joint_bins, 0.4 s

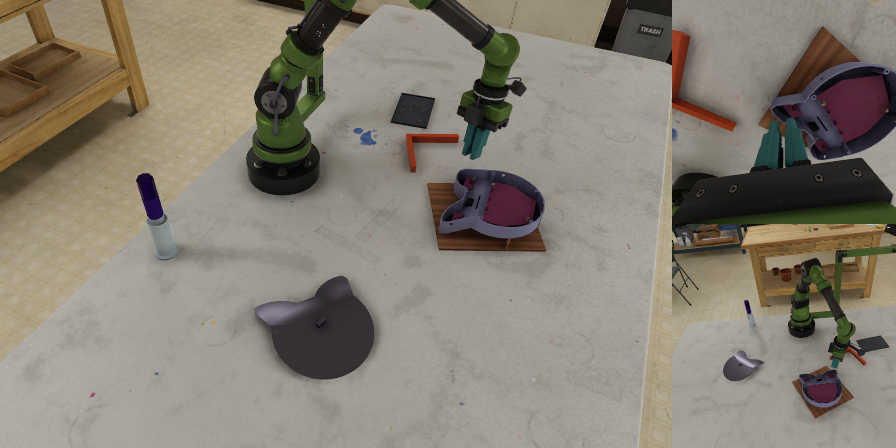R joints -18 28 6 98 -31 71 120, 396 137 108, -3 -15 -99, 94 -35 2, 10. Camera 542 -841 811, -31 64 -70, 90 44 1

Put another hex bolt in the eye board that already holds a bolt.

121 76 147 179 164 90 135 35
